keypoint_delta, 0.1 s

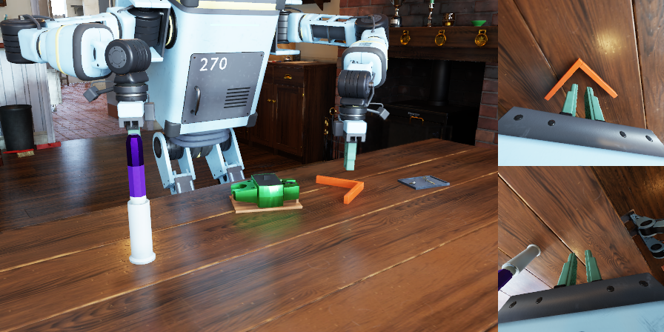R -243 253 960, 0 100 0, -16 0 99, 17. L 261 331 1168, -1 100 0, 0 0 -100, 15. Base. Camera 405, 0 28 96, 100 0 0

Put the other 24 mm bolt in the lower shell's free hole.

R500500500 L532503504510499500491499498 B500500500
